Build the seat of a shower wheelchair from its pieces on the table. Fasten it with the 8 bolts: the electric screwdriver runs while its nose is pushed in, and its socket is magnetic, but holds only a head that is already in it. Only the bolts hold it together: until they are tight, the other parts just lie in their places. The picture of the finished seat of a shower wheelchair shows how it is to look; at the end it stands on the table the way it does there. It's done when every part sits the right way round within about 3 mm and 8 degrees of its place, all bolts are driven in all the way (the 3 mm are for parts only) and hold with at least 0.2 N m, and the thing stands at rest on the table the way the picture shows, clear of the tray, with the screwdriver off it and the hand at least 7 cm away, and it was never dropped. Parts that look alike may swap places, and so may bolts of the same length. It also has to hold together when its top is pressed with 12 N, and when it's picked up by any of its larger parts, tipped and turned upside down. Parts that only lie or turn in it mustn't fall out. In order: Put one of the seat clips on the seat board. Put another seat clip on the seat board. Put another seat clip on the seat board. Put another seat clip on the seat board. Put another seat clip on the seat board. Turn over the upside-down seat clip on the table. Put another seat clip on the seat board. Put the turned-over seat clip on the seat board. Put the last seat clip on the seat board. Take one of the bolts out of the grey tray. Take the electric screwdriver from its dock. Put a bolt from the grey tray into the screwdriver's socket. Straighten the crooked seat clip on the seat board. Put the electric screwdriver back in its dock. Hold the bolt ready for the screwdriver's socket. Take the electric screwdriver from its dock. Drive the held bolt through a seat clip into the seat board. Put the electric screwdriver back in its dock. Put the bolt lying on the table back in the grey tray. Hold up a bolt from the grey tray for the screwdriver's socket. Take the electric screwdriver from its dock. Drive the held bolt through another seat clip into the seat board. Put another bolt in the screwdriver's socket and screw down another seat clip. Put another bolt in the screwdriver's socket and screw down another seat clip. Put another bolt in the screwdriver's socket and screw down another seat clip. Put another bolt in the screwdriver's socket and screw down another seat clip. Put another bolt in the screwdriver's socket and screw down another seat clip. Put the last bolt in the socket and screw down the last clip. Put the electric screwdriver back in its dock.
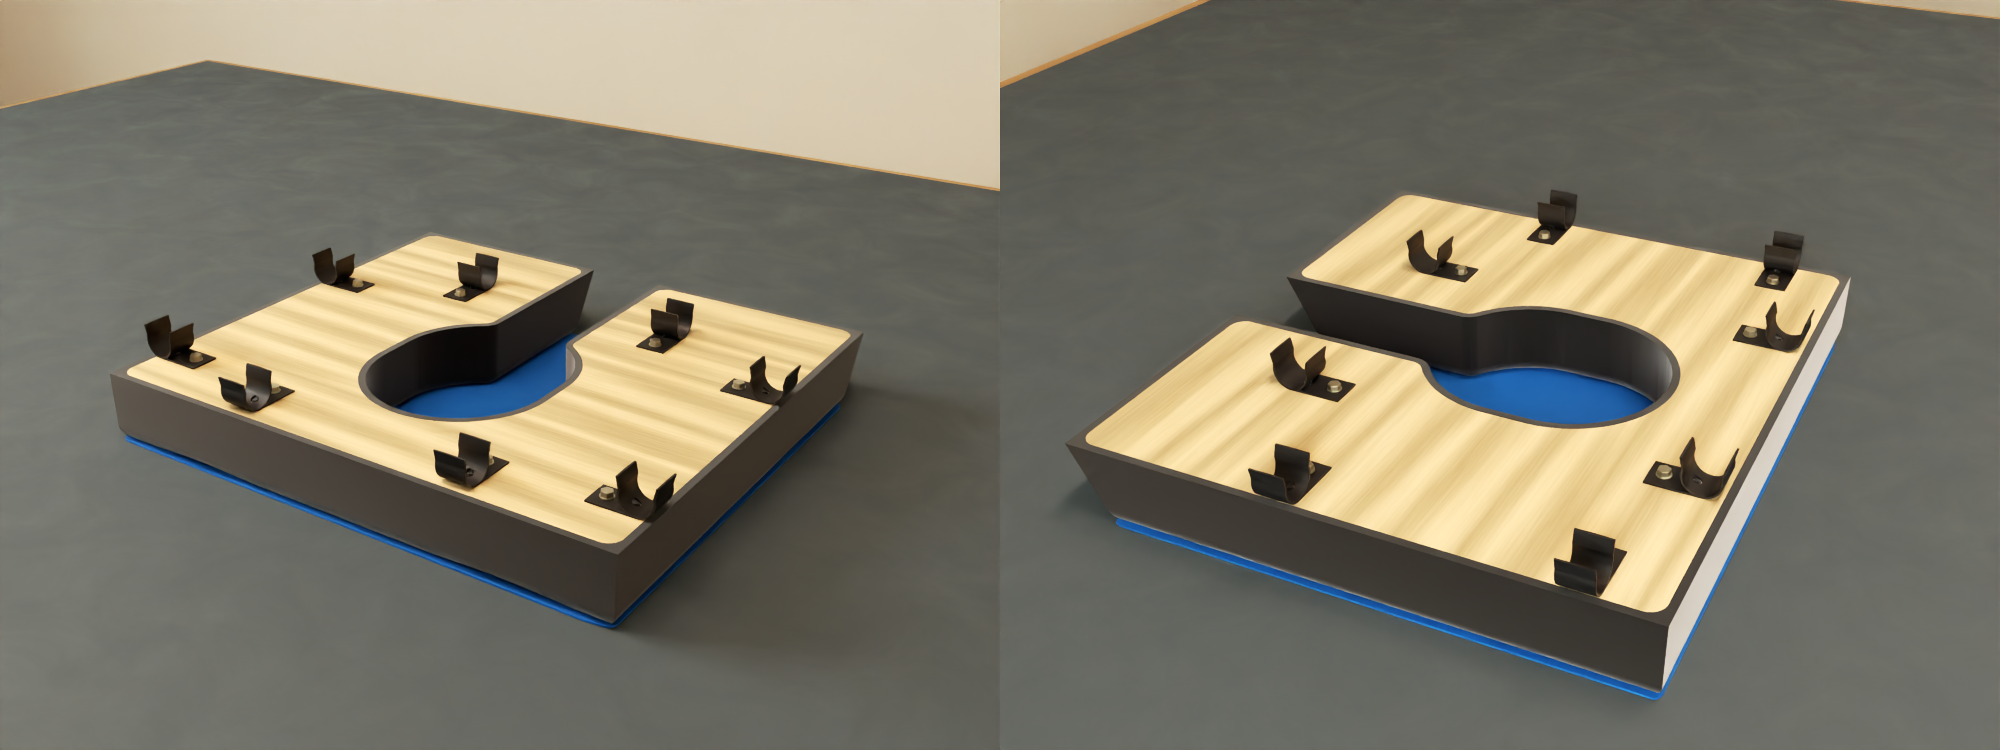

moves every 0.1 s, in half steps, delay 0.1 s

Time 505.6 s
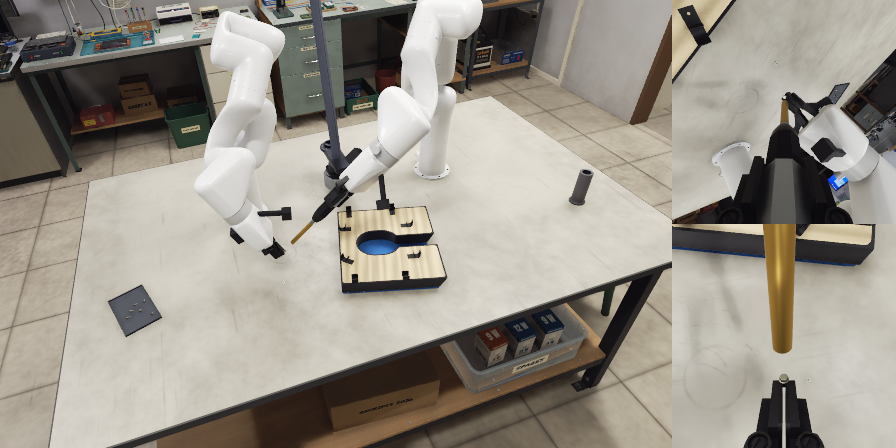C540 R446709474544589506514500401002e442597557 L487673480429570493454446429029e563593577

hold
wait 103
L498500500
L490508499
L482516498
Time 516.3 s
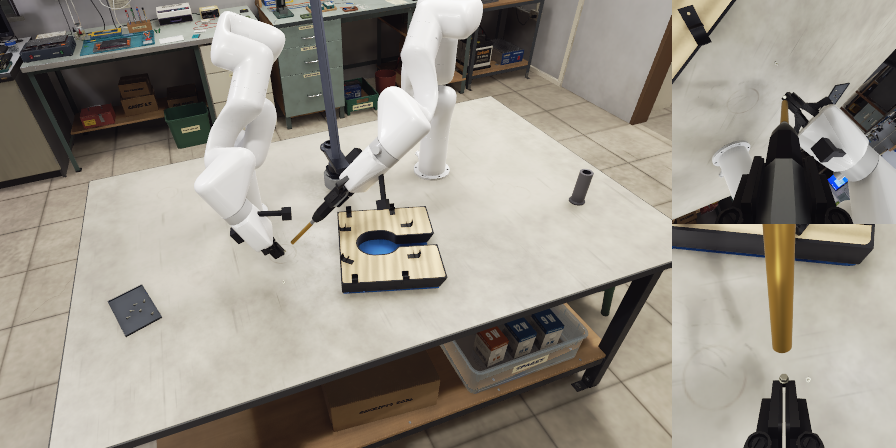C540 R446709474544589506514500401002e442597557 L486673480429570493454446429029e563593577

L478522499
L482518498
L488512498
R500498500 L492504499
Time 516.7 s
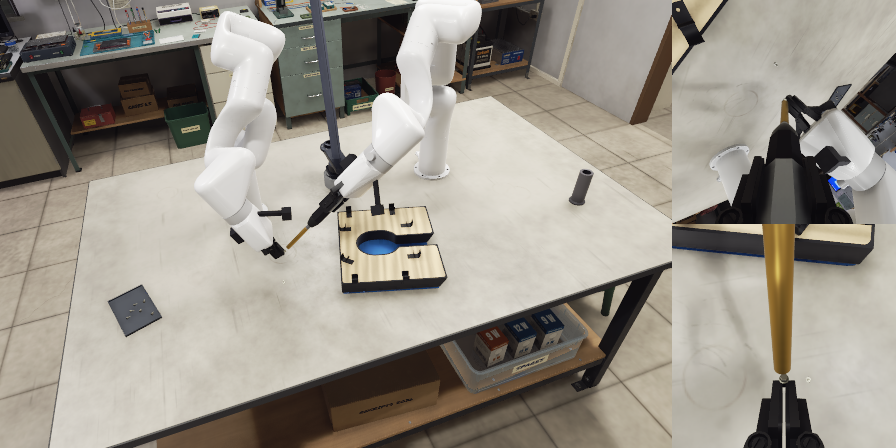C540 R446709474544589506514500401002e442597557 L483677479429570493454446429029e561594574

L496504499
L496506499
L496504499
L496502499
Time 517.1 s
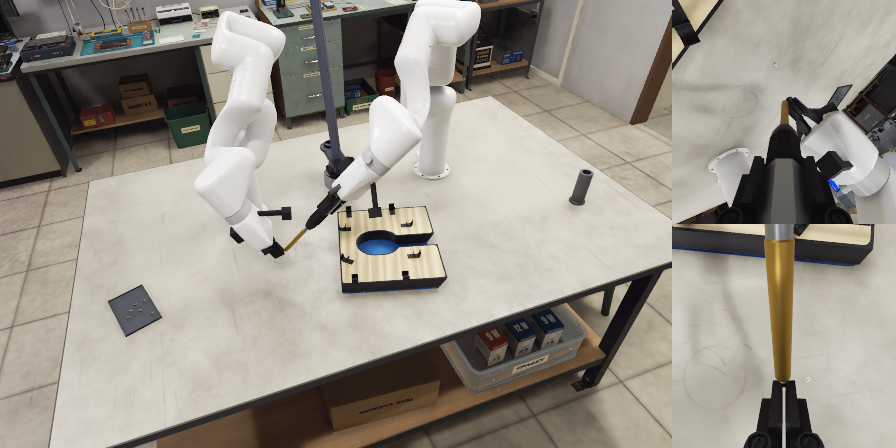C540 R446709474544590506513500401002e442597557 L482678479429570493454446429029e561595573

L498502502
hold
L498502502
hold
hold
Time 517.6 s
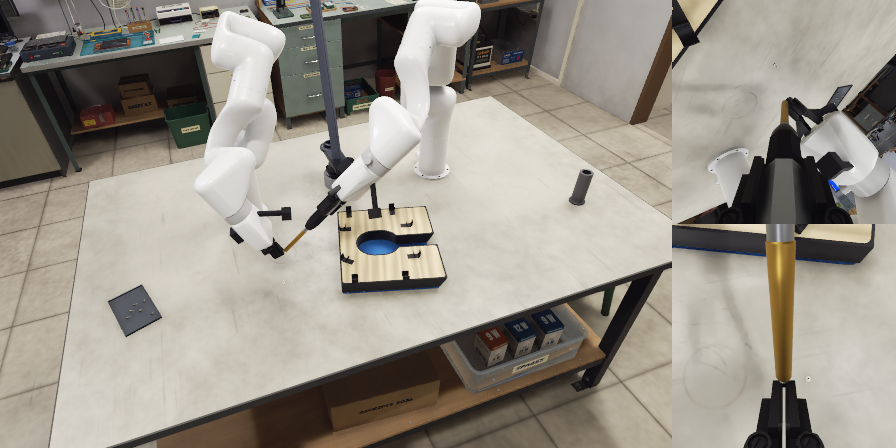C540 R446709474544590506513500401002e442597557 L482678479429570493454446429029e561595573

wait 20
L496500499
L494500499
hold
L494502501492508499500
L495502503478520499500
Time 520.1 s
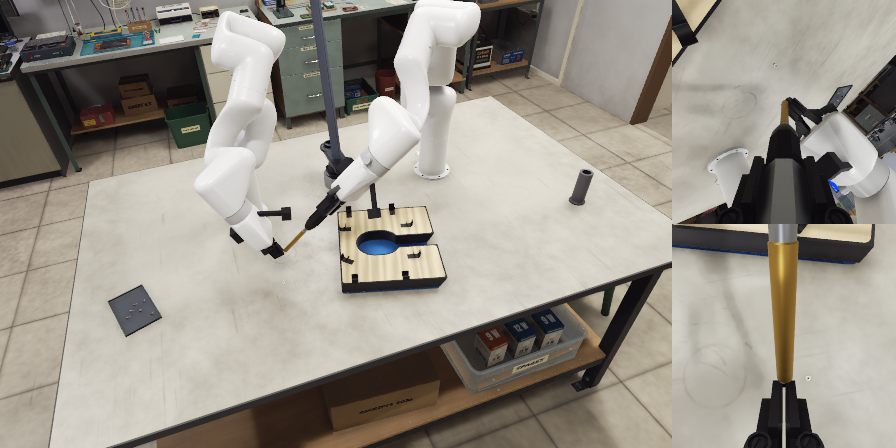C540 R446709474544590506513500401002e442597557 L481678479429570493453445431029e561595573

R502498498500500498500 L495502503462536497500
L496502501450550495500
L496502499443560492500
L498502500441562492500
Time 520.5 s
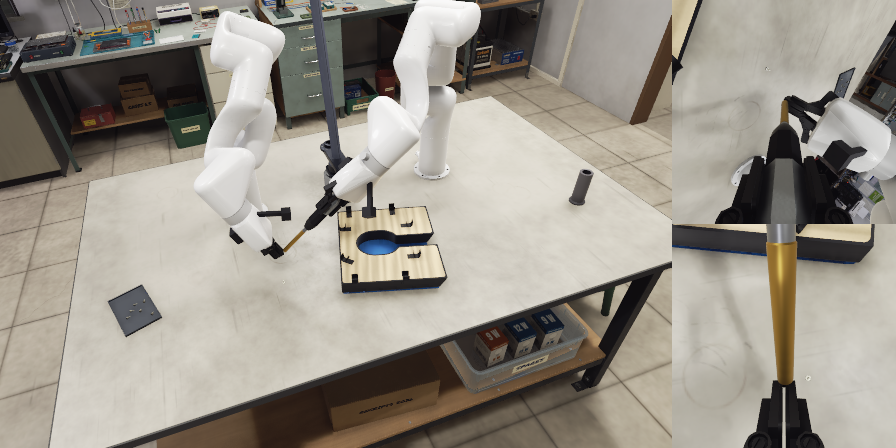C540 R446709474544590506513500401002e442597557 L481678479430571493436433462029e561595572

L498502502441560492500
L498504502445556492500
L498504502456544494500
L498504502470530496500
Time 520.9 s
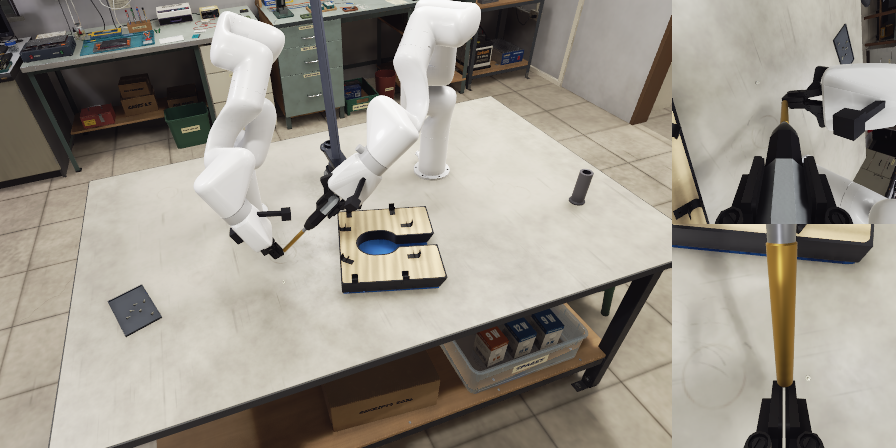C540 R446709474544590506513500401002e442597557 L481678479431572493428432518029e561595572

L498504502484516498500
hold
L498504502498502500500
hold
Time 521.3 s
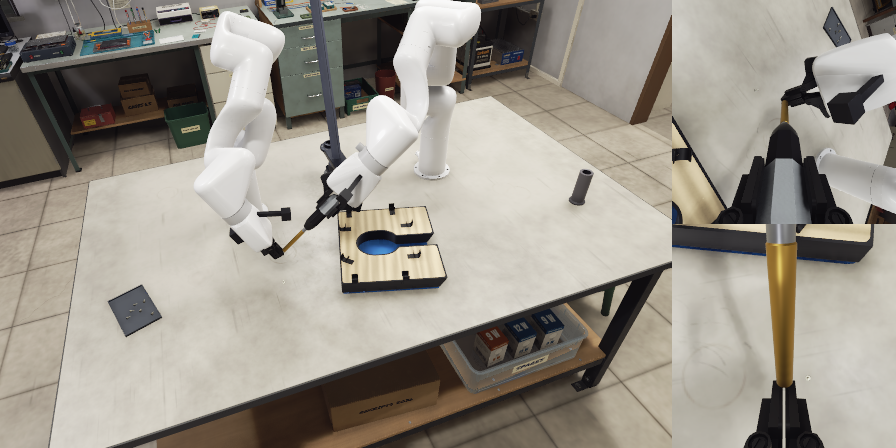C540 R446709474544590506513500401002e442597557 L481678479431572492430436532029e561595572

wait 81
L500502502
L504496503502498500500
L508490503506492499500
L510488501521478497500
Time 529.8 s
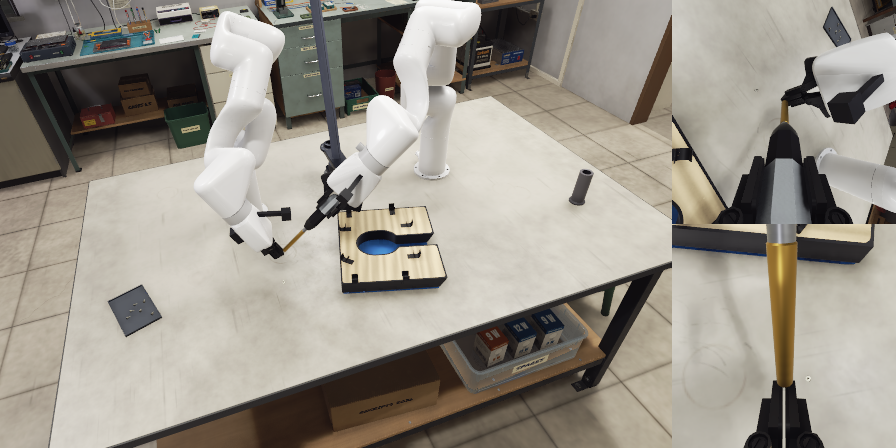C540 R446709474545589506513500401002e442597557 L481677479431572492429436529029e561594573

R500500502 L512486500533462494500
L514488500545452496500
L514486500551444499500
L514486498554440505500
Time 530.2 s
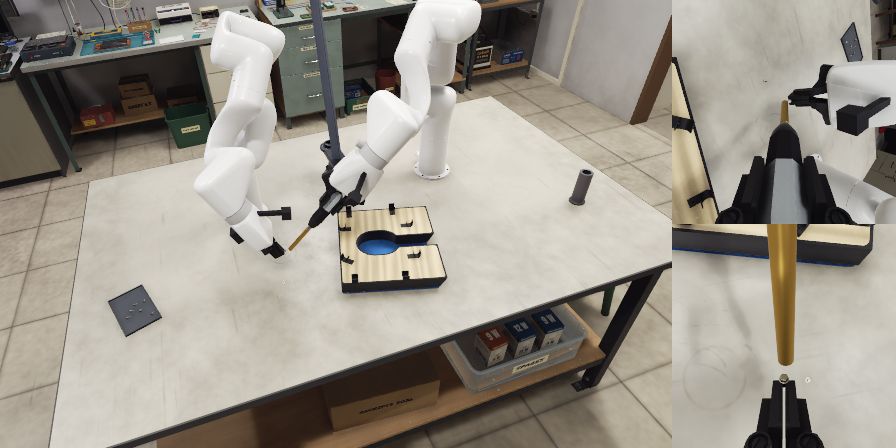C540 R446709474545589506513500401002e442597557 L484675479435576493424435494029e562594575

L512484502553442511500
L512486502546448514500
L512490500542454518500
L506492501530466516500
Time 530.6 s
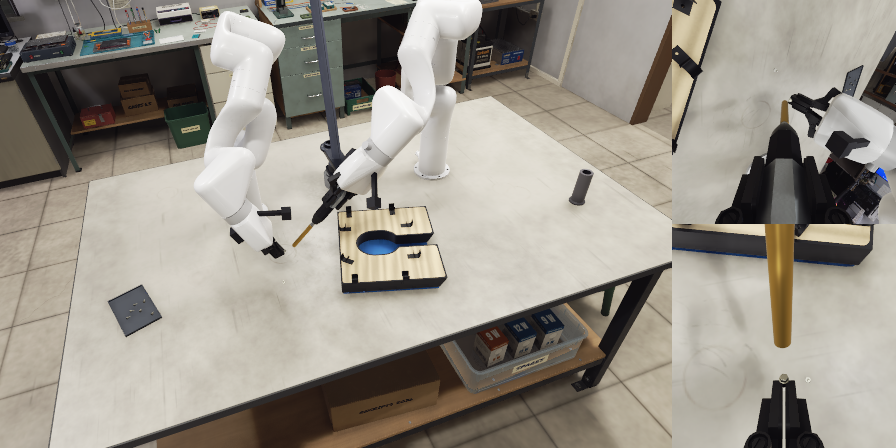C540 R446709474545589506513500401002e442597557 L486673479433574493442442443029e563593576

L504494501519478511500
L502494498
L502496498
L500498500500500500500
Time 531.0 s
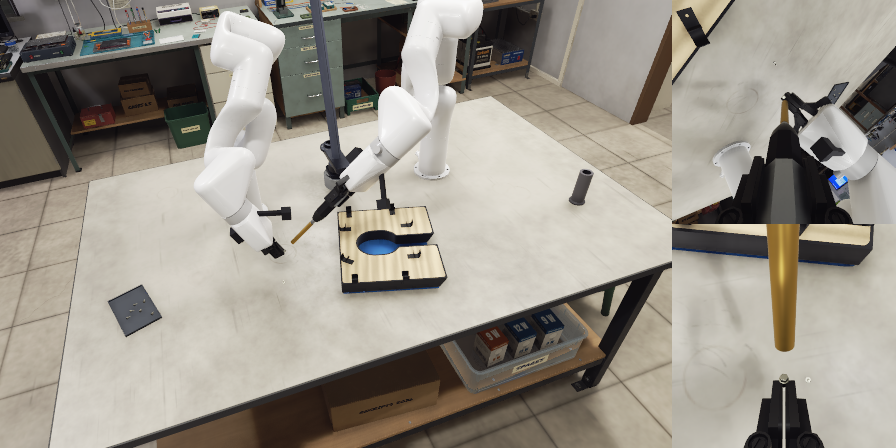C540 R446709474545589506513500401002e442597557 L487672479429570493454446430029e563593577

hold
hold
hold
hold
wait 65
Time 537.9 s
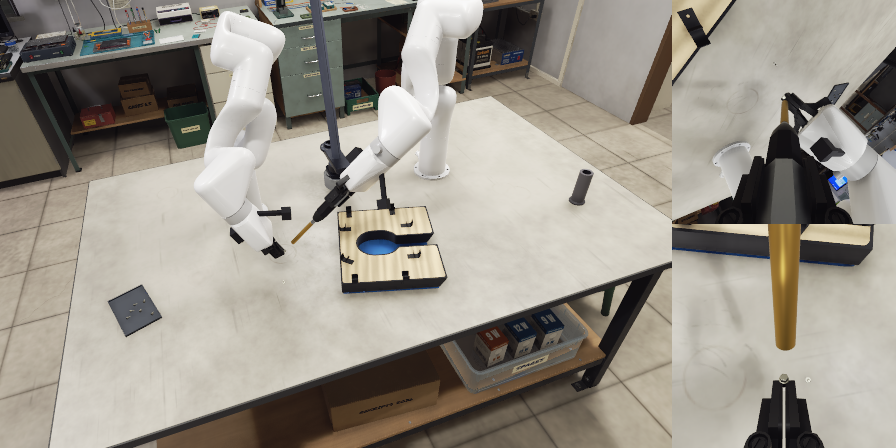C540 R446709474545589506513500401002e442597557 L487672479429570493454446430029e563593577

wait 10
L500500500
L494506499
L486516500
L480522501
L478522499
L482516498
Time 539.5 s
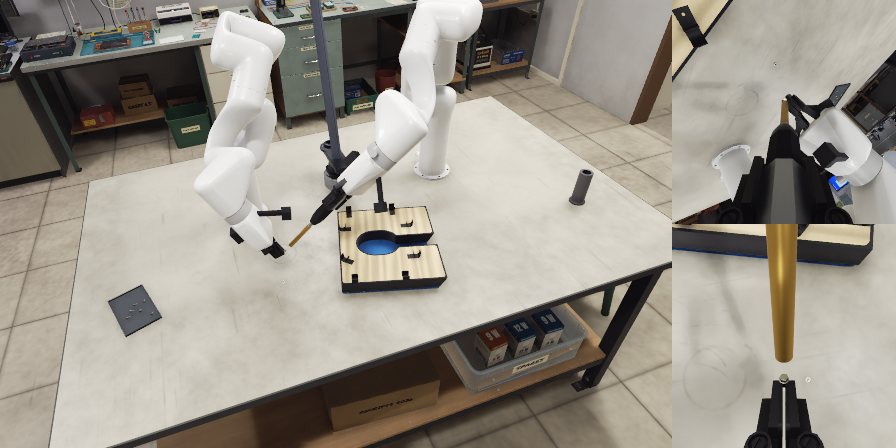C540 R446709474545589506513500401002e442597557 L484676479429570493454446430029e562594574

L488508500
L494504499
L498506500
L496506497
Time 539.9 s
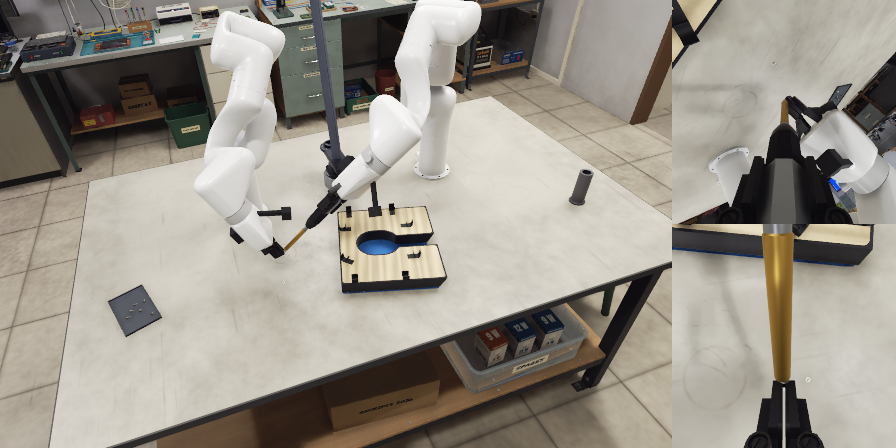C540 R446709474544589506513500401002e442597557 L482678479429570493454446430029e561594573

L496502497
L496502499
hold
hold
hold
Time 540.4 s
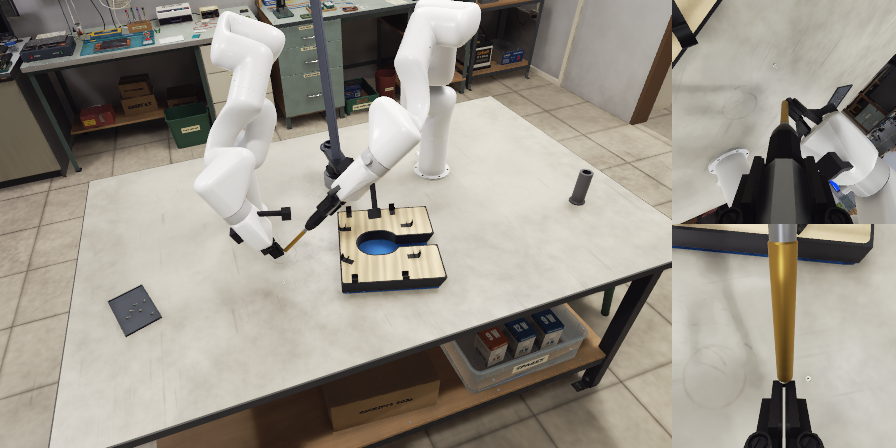C540 R446709474544589506513500401002e442597557 L481678479429570493454446430029e561595573

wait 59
L500500502
L500498502
hold
L498498502
hold
L498500502
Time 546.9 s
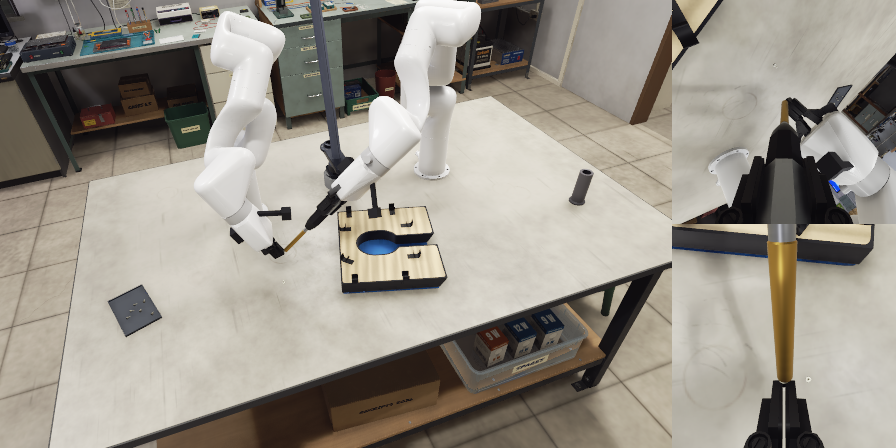C540 R446709474544589506513500401002e442597557 L482678479429570492454446430029e561595573

L498502500
L496502499496504499500
L496502499484518498500
L498502502468532496500
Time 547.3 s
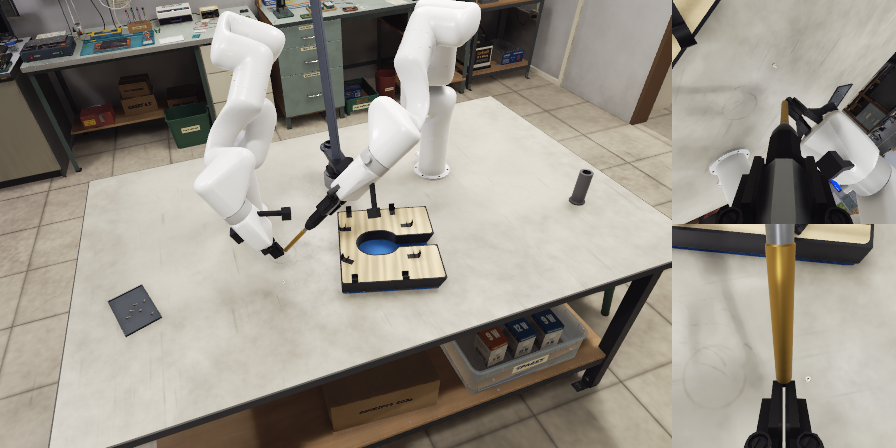C540 R446709474544589506513500401002e442597557 L481678479429571493448442437029e561595573

L498502502454546496500
L497502504443556492500
L498500502439562492500
L498500502439562492500
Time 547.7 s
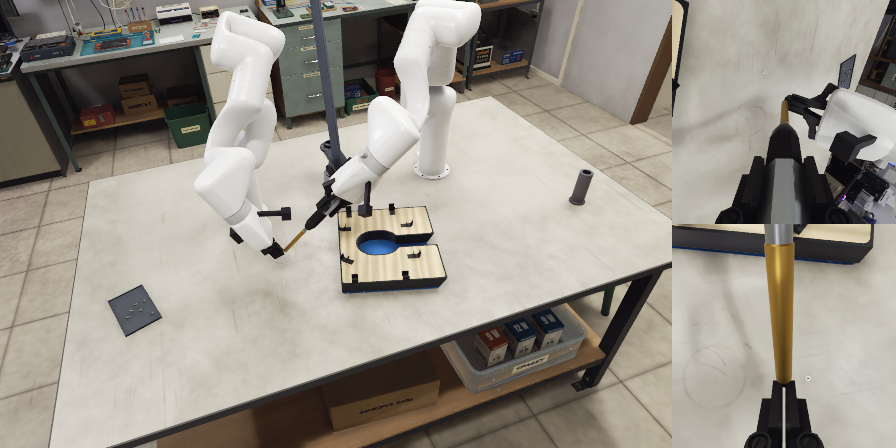C540 R446709474544589506513500401002e442597557 L481678479430571492431431480029e561594573

L500502500444558494500
L498500500452550494500
L500498500468534496500
L498498500482520498500
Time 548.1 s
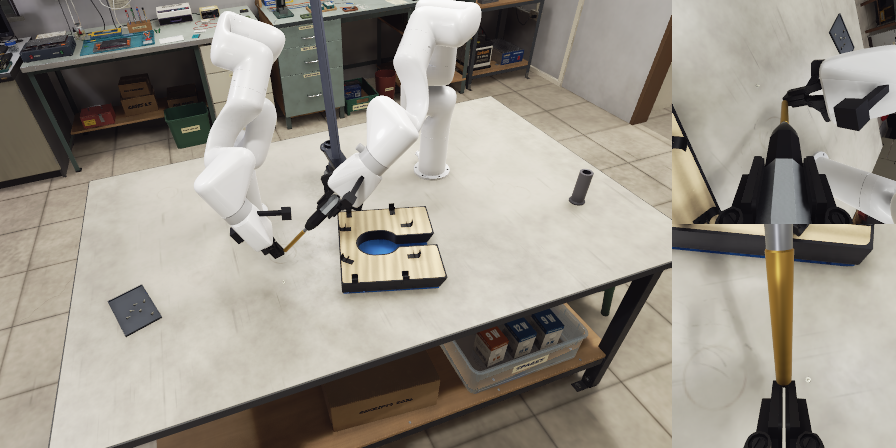C540 R446709474544589506513500401002e442597557 L481678479431572492429435528029e561594573

L500500500
L498500500498504502500
hold
hold
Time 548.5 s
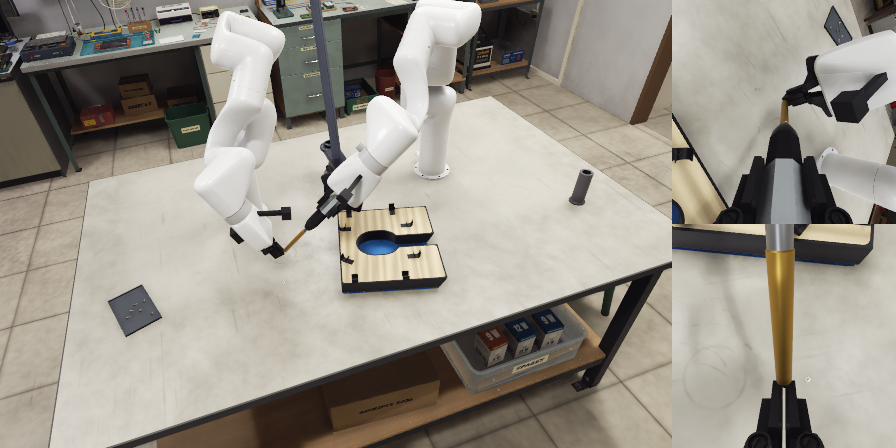C540 R446709474544589506513500401002e442597557 L481678479431572492430436533029e561595573

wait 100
R500500500500500500514
R500500500500500500503
L500498502
L508490501
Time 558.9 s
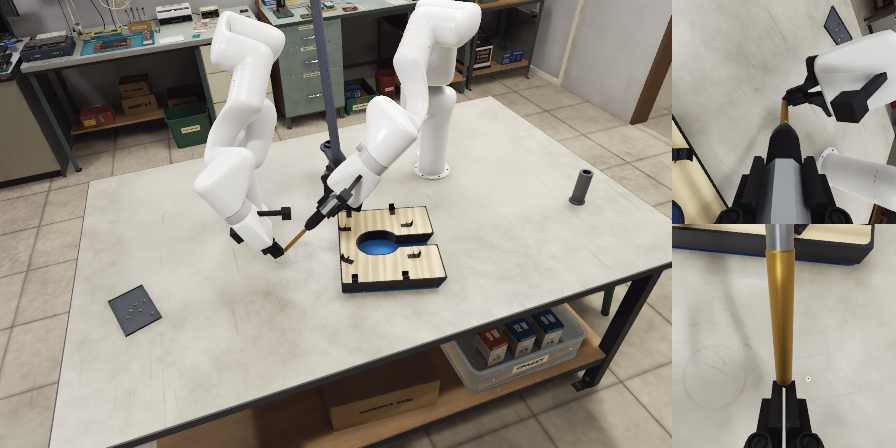C540 R446709474544589506514500401008e442597557 L481678479431572493430436533029e561595573

R502500500 L522478501500498500500
L539460507501494494500
L550450517504488488500
L556448522505482480500
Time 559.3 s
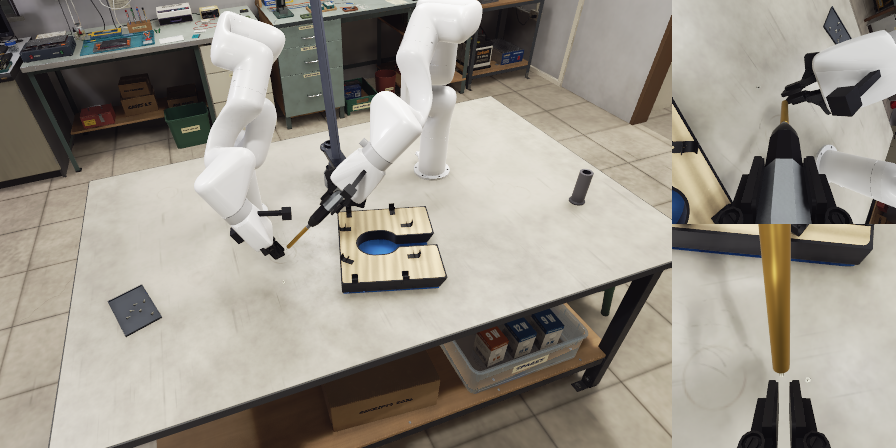C540 R446709474544589506514500401008e442597557 L487672481434575490426439529029e564592580

L557460528507478475500
L560468532510474473500
L564474537510474471500
L567486541512474471500
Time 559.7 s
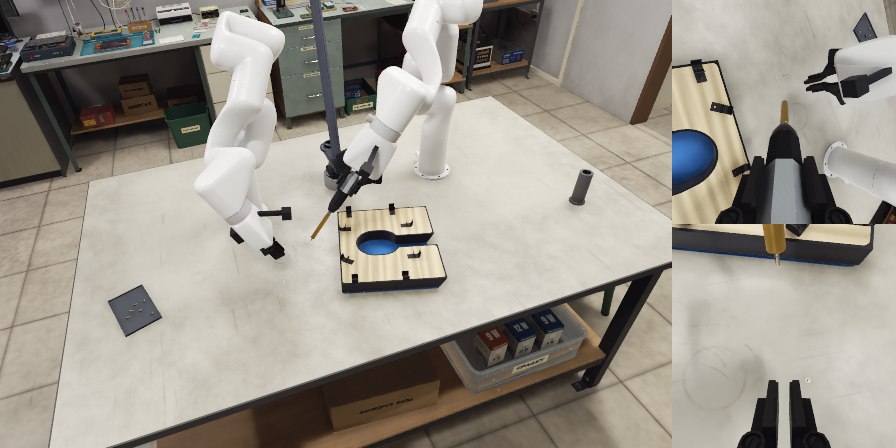C540 R446709474544589506513500401008e442597557 L500665488451586485413453512029e567591593

L567492545512476471500
L571494544514476472500
L570496546516476470500
L569500544518476472500e506502529
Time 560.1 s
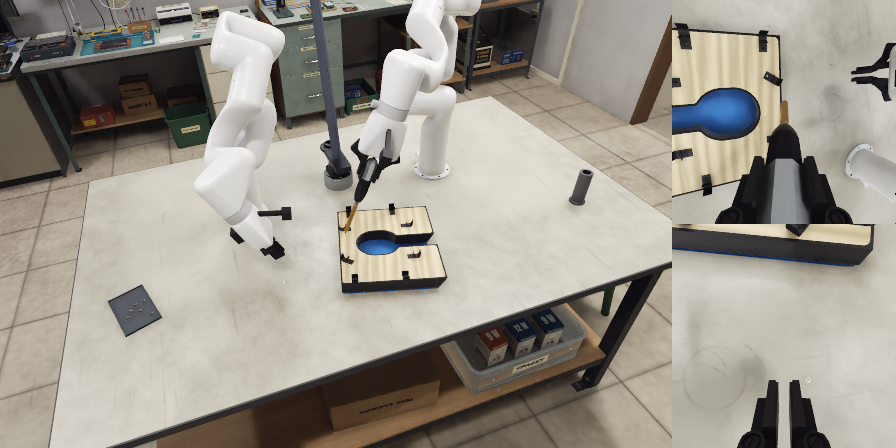C540 R446709474544589506513500401008e442597557 L513664497472595487405471493029e568591604

L571504544518476472500
L577508545520476472500
L572514546520478472500
L559532538517482478500
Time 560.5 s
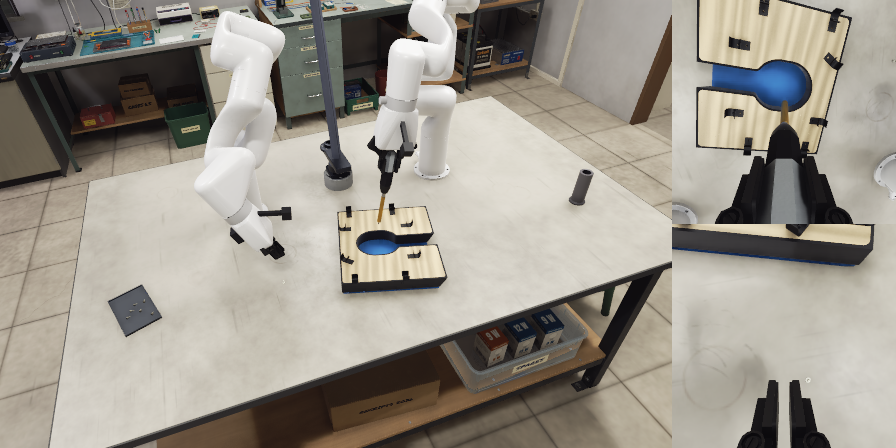C540 R446709474544589506513500401008e442597557 L526665505490599495403489477029e569592608

L542548530512488484500
L524552517507494491500
L511540508
L504520501
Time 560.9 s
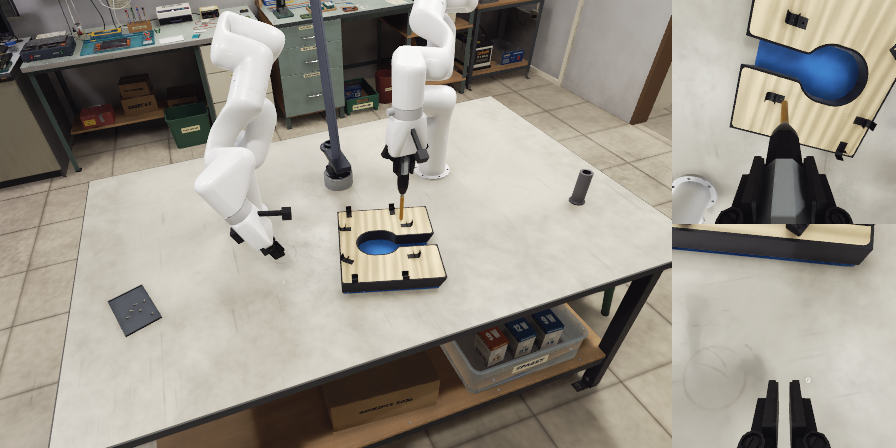C540 R446709474544589506513500401008e442597557 L534674510499600502405500469029e568592608

hold
hold
hold
hold
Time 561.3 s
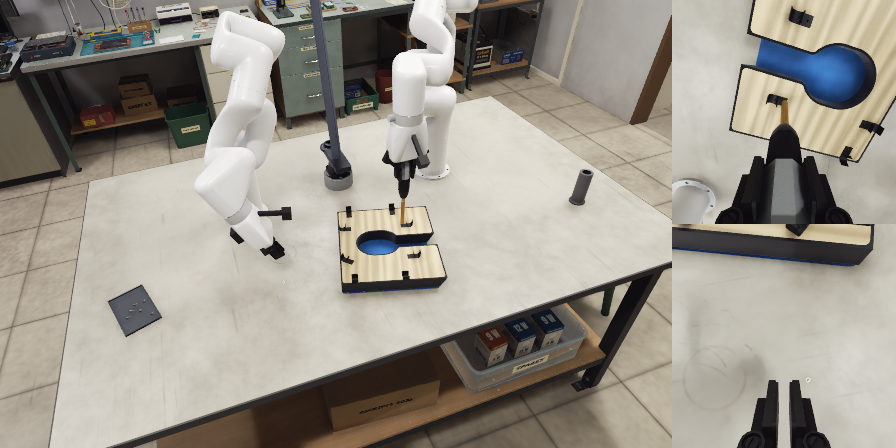C540 R446709474544589506513500401008e442597557 L534676510499600502405500469029e568592608

hold
hold
hold
hold
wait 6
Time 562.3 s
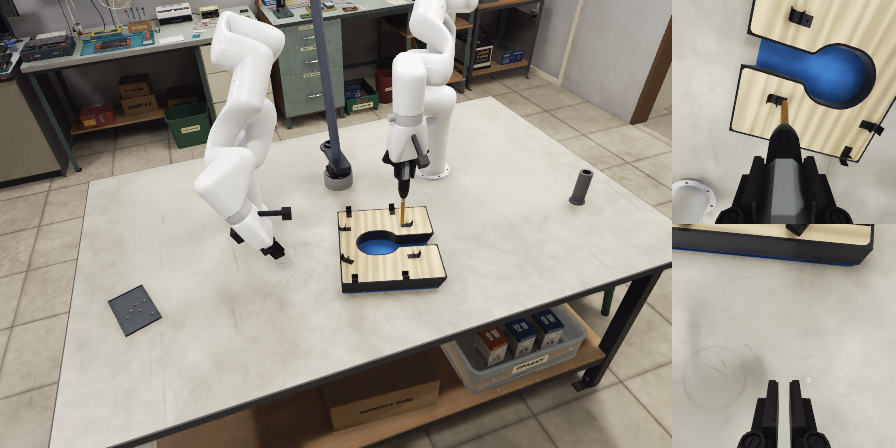C540 R446709474544589506513500401008e442597557 L534676510499600502405500469029e568592608

hold
hold
hold
hold
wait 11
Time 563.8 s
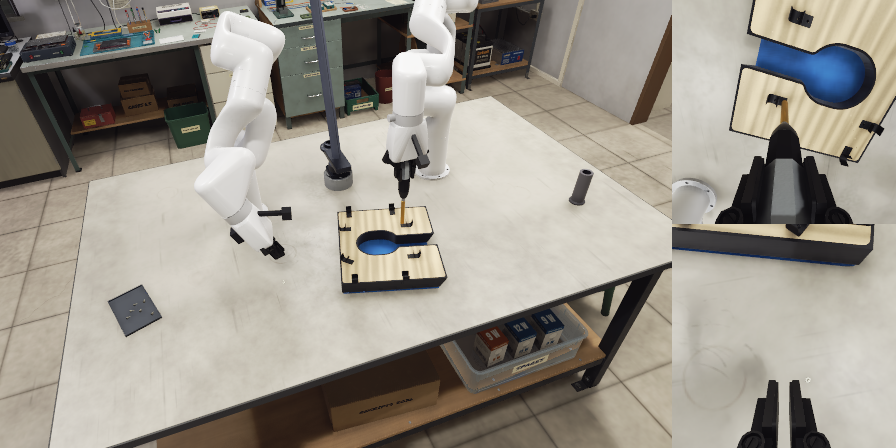C540 R446709474544589506513500401008e442597557 L534676510499600502405500469029e568592608

hold
hold
hold
hold
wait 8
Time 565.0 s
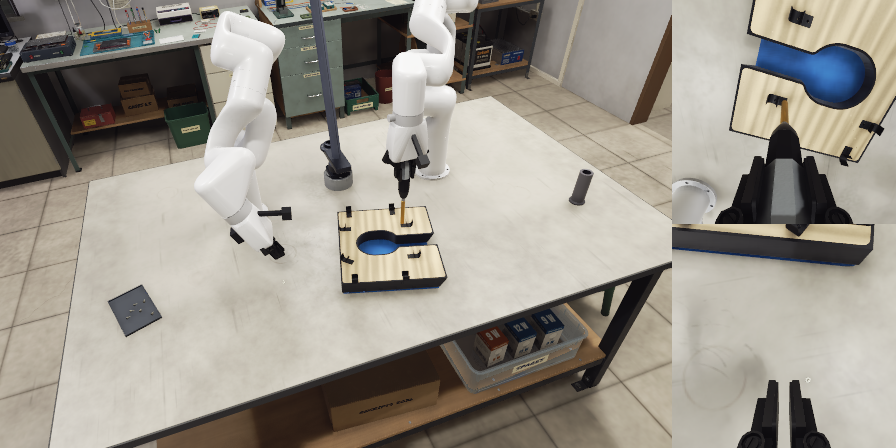C540 R446709474544589506513500401008e442597557 L534676510499600502405500469029e568592608

hold
hold
hold
hold
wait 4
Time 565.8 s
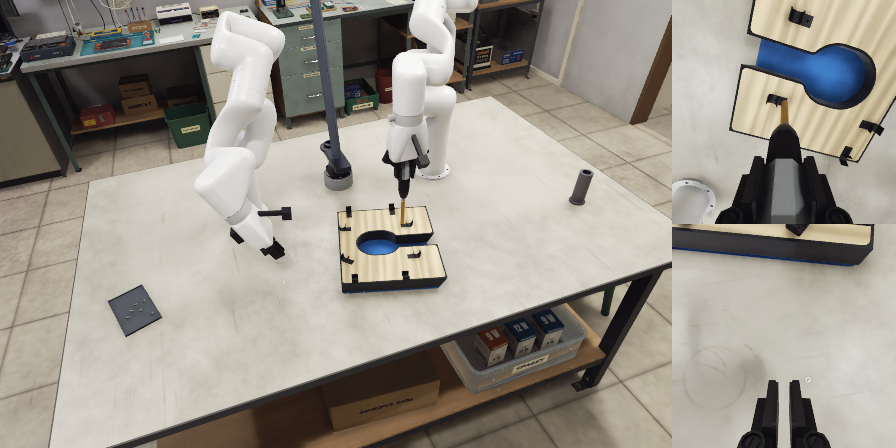C540 R446709474544589506513500401008e442597557 L534676510499600502405500469029e568592608

hold
hold
hold
hold
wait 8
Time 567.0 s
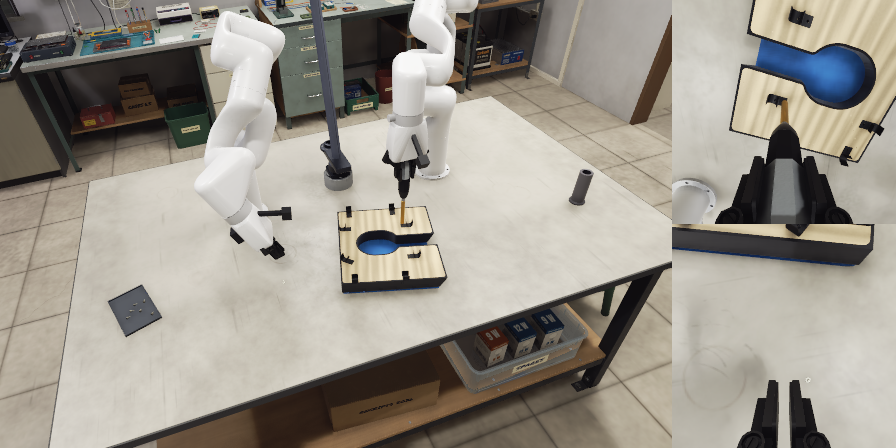C540 R446709474544589506513500401008e442597557 L534676510499600502405500469029e568592608

hold
hold
hold
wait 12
L504498503
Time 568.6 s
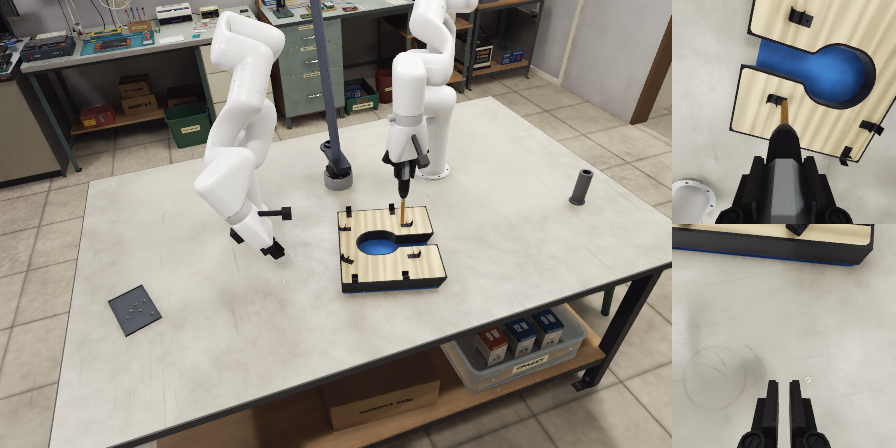C540 R446709474544589506513500401008e442597557 L534676510499600502405500469029e568592608

hold
L502500502
hold
hold
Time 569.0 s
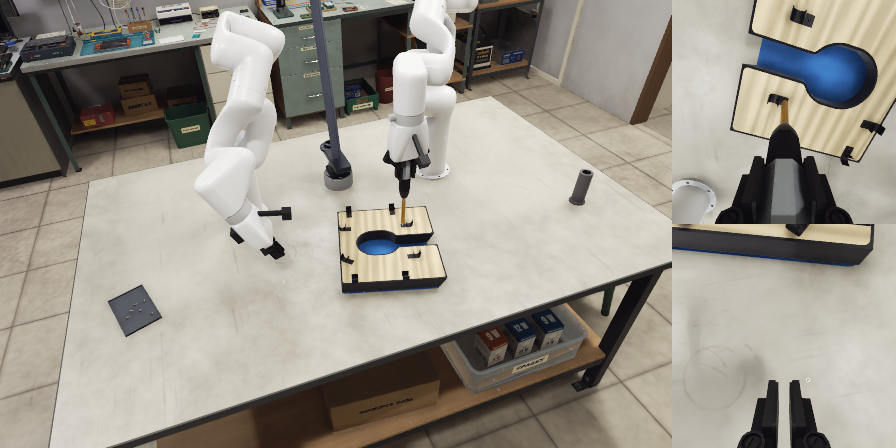C540 R446709474544589506513500401008e442597557 L534676510499600502405500469029e568592608

L500500500
L500502500
L502504500
L502502502
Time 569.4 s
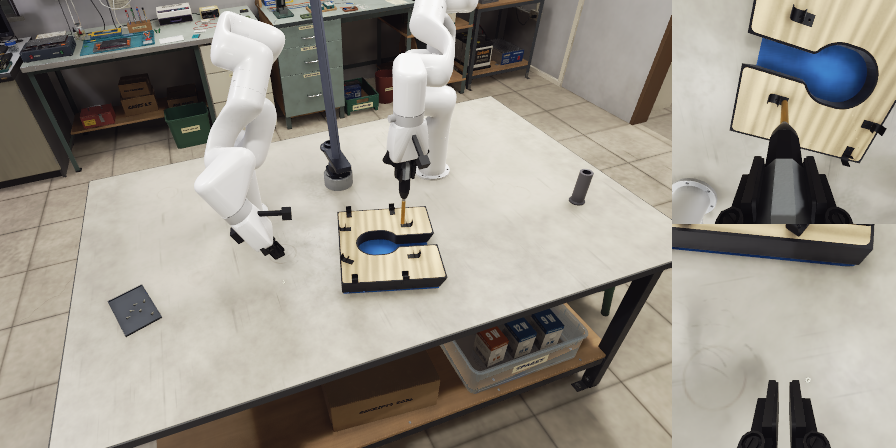C540 R446709474544589506513500401008e442597557 L534677510499600502405500469029e568592608

hold
hold
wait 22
L500500500
L500496500
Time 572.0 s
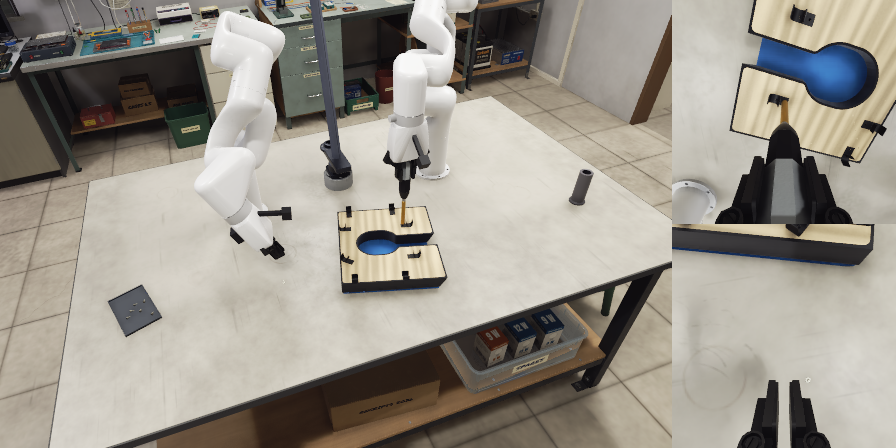C540 R446709474544589506513500401008e442597557 L535677511499600502405500469029e568592609

L500494500500500500500
L500494498
hold
hold
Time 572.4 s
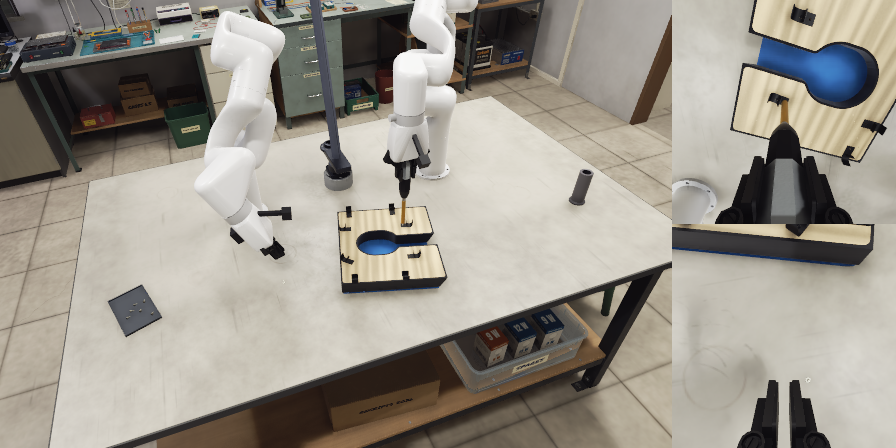C540 R446709474544589506513500401008e442597557 L535676511499600502405500469029e568592609

L500498500
L500500500
L500502500
L500504500
hold
